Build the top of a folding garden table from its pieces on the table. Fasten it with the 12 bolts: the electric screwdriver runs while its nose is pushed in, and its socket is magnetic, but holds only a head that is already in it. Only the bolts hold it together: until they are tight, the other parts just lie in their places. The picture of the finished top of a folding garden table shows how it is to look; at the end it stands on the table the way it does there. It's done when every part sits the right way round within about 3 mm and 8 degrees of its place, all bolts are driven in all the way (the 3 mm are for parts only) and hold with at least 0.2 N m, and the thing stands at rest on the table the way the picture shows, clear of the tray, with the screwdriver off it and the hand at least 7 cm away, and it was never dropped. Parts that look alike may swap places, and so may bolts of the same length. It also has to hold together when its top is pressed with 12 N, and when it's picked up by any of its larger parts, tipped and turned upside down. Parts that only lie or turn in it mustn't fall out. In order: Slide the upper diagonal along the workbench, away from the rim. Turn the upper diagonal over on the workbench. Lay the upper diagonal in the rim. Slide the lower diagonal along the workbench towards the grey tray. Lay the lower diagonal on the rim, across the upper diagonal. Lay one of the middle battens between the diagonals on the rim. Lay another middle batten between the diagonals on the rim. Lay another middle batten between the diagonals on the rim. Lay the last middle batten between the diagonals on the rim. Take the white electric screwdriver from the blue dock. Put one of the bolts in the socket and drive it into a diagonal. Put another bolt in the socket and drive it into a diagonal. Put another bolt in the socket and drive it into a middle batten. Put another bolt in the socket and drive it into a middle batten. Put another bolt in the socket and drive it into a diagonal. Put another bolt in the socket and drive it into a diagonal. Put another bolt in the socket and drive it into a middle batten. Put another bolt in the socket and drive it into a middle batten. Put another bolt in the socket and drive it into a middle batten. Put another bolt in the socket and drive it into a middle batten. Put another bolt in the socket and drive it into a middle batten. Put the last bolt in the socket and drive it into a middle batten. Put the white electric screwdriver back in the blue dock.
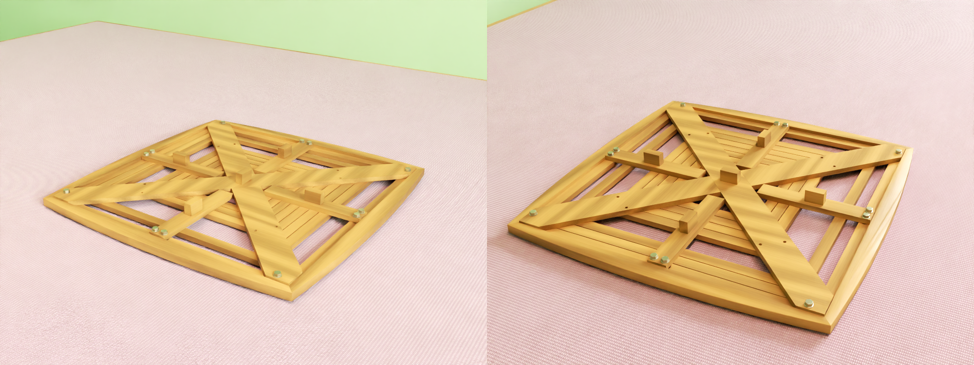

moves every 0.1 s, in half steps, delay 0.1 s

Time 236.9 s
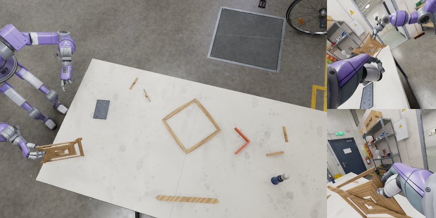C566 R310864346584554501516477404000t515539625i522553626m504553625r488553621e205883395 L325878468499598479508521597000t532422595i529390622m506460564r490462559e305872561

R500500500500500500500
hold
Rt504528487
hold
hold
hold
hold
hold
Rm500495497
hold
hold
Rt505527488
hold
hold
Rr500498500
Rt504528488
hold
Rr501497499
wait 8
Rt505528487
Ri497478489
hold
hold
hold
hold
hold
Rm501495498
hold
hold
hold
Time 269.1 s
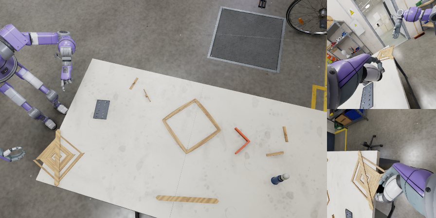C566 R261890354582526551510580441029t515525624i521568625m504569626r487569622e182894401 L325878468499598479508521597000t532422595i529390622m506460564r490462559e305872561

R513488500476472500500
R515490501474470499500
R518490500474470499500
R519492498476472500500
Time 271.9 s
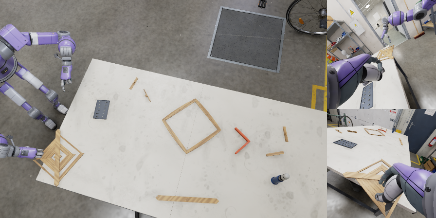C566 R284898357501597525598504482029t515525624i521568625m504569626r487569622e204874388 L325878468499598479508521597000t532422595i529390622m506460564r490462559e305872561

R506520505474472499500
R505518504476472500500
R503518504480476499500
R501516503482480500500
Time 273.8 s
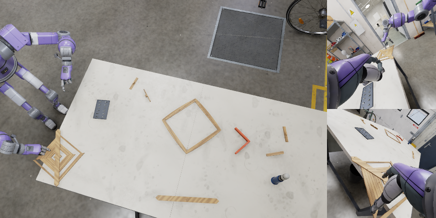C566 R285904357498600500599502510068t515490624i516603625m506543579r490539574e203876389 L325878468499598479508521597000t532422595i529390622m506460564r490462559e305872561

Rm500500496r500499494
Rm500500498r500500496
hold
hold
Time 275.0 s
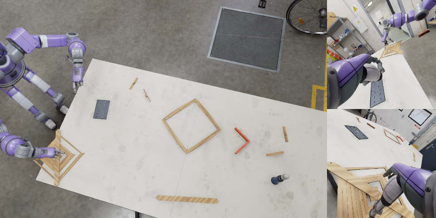C566 R309905352497600500599503513072t515488623i515605624m506544575r490540566e225876381 L346879464499598479505521598000t532422595i529390622m506460564r490462559e322872556

hold
hold
hold
hold
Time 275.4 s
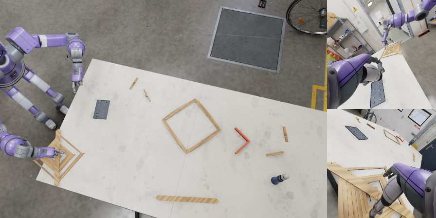C566 R307904352498600500599502513072t515488623i515605624m506544575r490540566e224876381 L344879464499598479506521598000t532422595i529390622m506460564r490462559e321872556

hold
hold
hold
hold
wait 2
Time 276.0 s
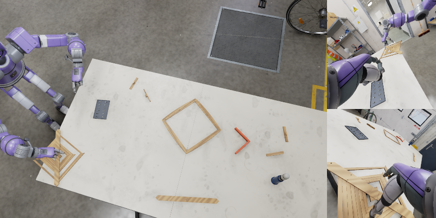C566 R307904352498600500599502513072t515488623i515605624m506544575r490540566e224876381 L344879464499598479506521598000t532422595i529390622m506460564r490462559e322872556

R500504500t500508502i499497501
R500518500t500514502i499492502
R500530500t501515500i500488501
R502522501t500511496i500488500
Rt500509491i500490494
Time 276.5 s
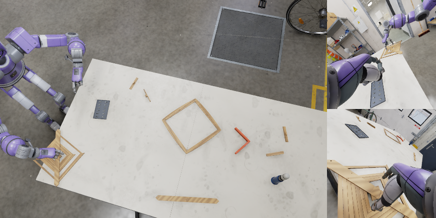C566 R307908352498600500599502513052t515502624i515595626m506544575r490540566e224877382 L344879464499598479506521598000t532422595i529390622m506460564r490462559e322872556

R500502500t501512484i500489487
Rt501510486i501488483
Rt501511490i501490488
Rt500504496
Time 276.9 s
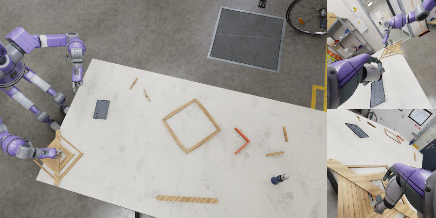C566 R307909352498600500599502513029t516517608i516577609m506544575r490540566e224878382 L344879464499598479506521598000t532422595i529390622m506460564r490462559e322872556

Rt500503499i500497499
Ri500498499
Rt500505499i501494498m500500498r500500498
Rt501511497i502489496m500500497r500500497
Rt501515496i502485495m500500497r500500497
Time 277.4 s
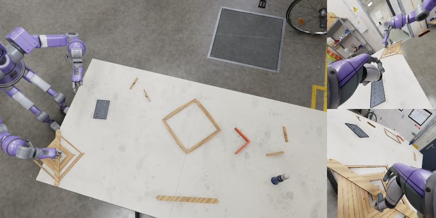C566 R307909352498600500599502513021t516522606i517572606m506544574r490540565e224878382 L344879464499598479506521598000t532422595i529390622m506460564r490462559e322872556

Ri502489497m500500497r500500497
Rt500492502i499508503m500500502r500500503
Rm500500502
hold
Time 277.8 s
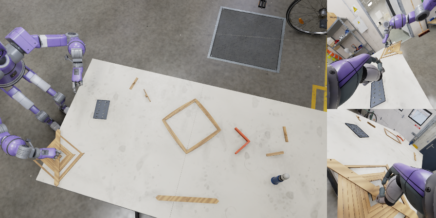C566 R307909352498600500599502513011t517529605i518565606m506543572r490540564e224878382 L344879464499598479506521598000t532422595i529390622m506460564r490462559e322872556

Rm500500502
hold
hold
hold
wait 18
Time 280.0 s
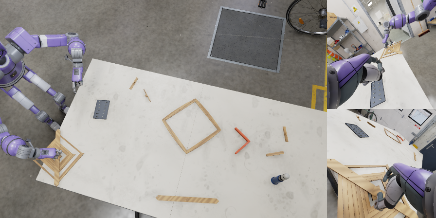C566 R307908352498600500599502513022t517521606i517572607m506543575r490540566e224878382 L344879464499598479506521598000t532422595i529390622m506460564r490462559e322872556

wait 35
R500510500
R500528500
R499542502499502502500
R499540502
R499534502498500499500
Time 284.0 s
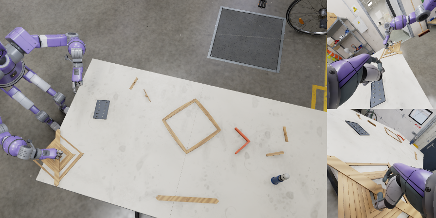C566 R307913352497600500599503513022t517521606i517572607m506543575r490540566e224879383 L344879464499598479506521598000t532422595i529390622m506460564r490462559e322872556

R500522500
R501512498
hold
R500502500
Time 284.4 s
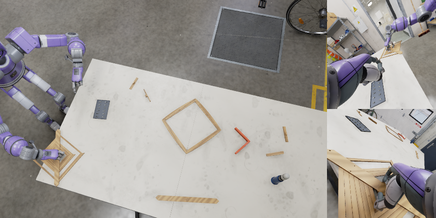C566 R307919352498600499599502513022t517521606i517572607m506543575r490540566e224881384 L344879464499598479506521598000t532422595i529390622m506460564r490462559e322872556

hold
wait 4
R500502500
R500504500
hold
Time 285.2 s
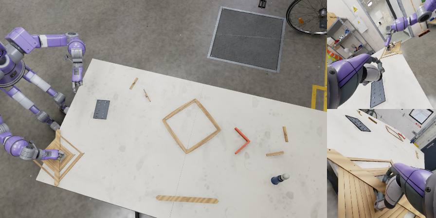C566 R307919352498600499599502513022t517521606i517572607m506543575r490540566e223881384 L344879464499598479506521598000t532422595i529390622m506460564r490462559e322872556

R500502500
R500502500t500501500i500499500
hold
Rt500504500i500497500m500500498r500500498
Rt500507499i501494499m500500497r500500497
Rt500508498i501493498m500500497r500500497
R498502499t500506498i501494498m500500497r500500497
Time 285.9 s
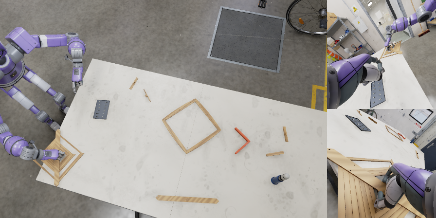C566 R307919352498600499599502513015t517526606i517569607m506544572r490540564e223881385 L344879464499598479506521598000t532422595i529390622m506460564r490462559e322872556

R500502500t500505499i500494499m500500497r500500497
R500504500m500500497r500500497
Rt501506498i501493498m500500497r500500497
Rt501507498i501493498m500500497r500501497
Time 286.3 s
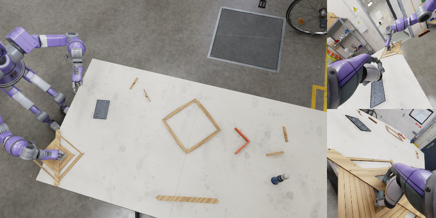C566 R307919352498600499599502513015t517526606i517568607m506544569r490540561e223881385 L344879464499598479506521598000t532422595i529390622m506460564r490462559e322872556

R498504499m500500497r500501497
Rm500500497
Ri501492498m501500497r500501498
Rm500501498
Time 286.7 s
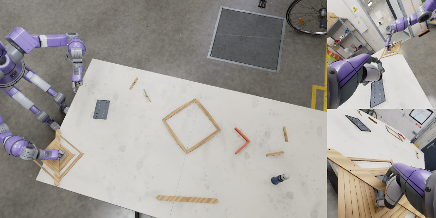C566 R307919352498600499599502513015t517526606i517568607m506544565r490541557e223881385 L344879464499598479506521598000t532422595i529390622m506460564r490462559e322872556

Rm500501498r500501499
Rm500501499r500502499
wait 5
R498500499
R498488499
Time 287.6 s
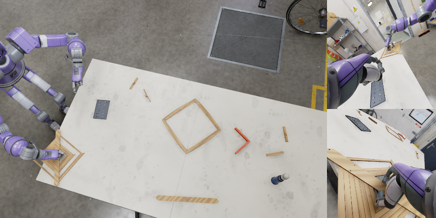C566 R307919352498600499599502513015t517526606i517568607m507545563r490544555e223881385 L344879464499598479506521598000t532422595i529390622m506460564r490462559e322872556

R499470502
R501446503t500508497i501493497
R502434501
R501434498
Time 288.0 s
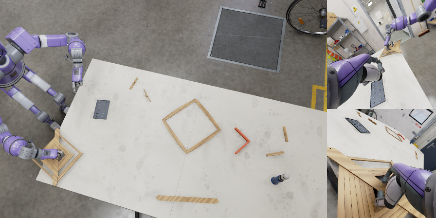C566 R307912352498600499599502513015t517526607i517568608m507545563r490544555e223879383 L344879464499598479506521598000t532422595i529390622m506460564r490462559e322872556

R498450499
R498472499
hold
hold
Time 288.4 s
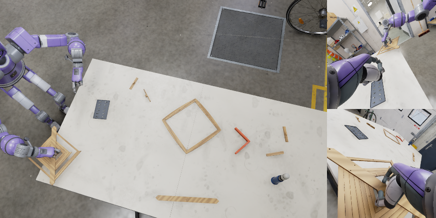C566 R307904352498600499599502513015t517526607i517568608m507545563r490544555e224876381 L344879464499598479506521598000t532422595i529390622m506460564r490462559e322872556

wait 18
Ri501492496
hold
hold
hold
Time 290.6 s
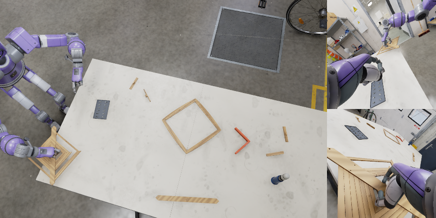C566 R307904352498600499599502513015t517526607i517567608m507545563r490544555e224876381 L344879464499598479506521598000t532422595i529390622m506460564r490462559e322872556

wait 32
B500501500
B500505501
B500511502
B500517502
B500522503
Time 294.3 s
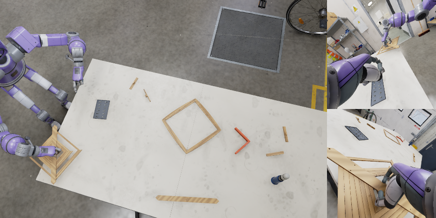C566 R309904355498600499599502513015t517526607i517567608m507545563r490544555e226876383 L346879467499598479505521598000t532422595i529390622m506460564r490462559e323872558

B500526504
B500529505
B500533505
B500536505
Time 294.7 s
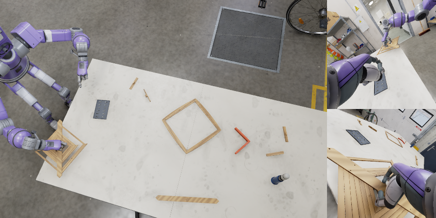C566 R319904367498600499599502514015t517526607i517567608m507545563r490544555e235876395 L354879479500598479504521598000t532422595i529390622m506460564r490462559e330872571

B500537505
Rt500507497 B500538505
Ri502492496 B500538505
B500537506
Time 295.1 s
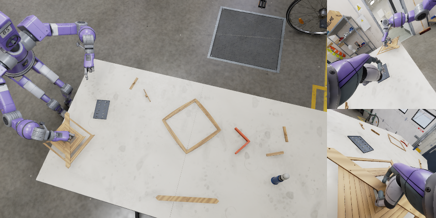C566 R330904381498600499599502516015t517526607i517567608m507545563r490544555e246876408 L363879494500598479502521598000t532422595i529390622m506460564r490462559e338872585

B500536506
B500532505
B500530504
B500526504
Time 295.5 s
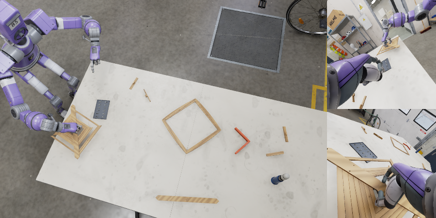C566 R339904395498600499598503517015t517526607i518567607m507545563r490544555e255876420 L371879508500598479501521598000t532422595i529390622m506460564r490462559e344872599

B500522503
B500517502
B500511502
B500506501
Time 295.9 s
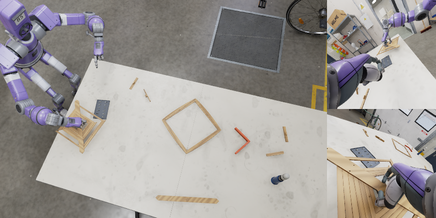C566 R345904402498600499598503518015t517526607i518567607m507545563r490544555e260876426 L376879515500598479500521598000t532422595i529390622m506460564r490462559e348872606

B500503500
B499503500
B499507501
B499511501
